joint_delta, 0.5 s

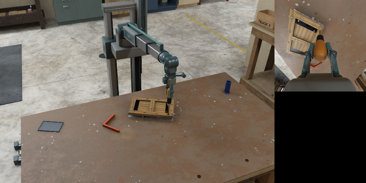R joints -4 95 169 169 0 -95 92, 843 53 217, 1 -1 -100, 100 4 1, 34. Torso joints 640. Base. Camera 2134 -567 1209, -79 25 -56, 31 95 -2

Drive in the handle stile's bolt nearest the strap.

R501496501501502502500466 B500500500
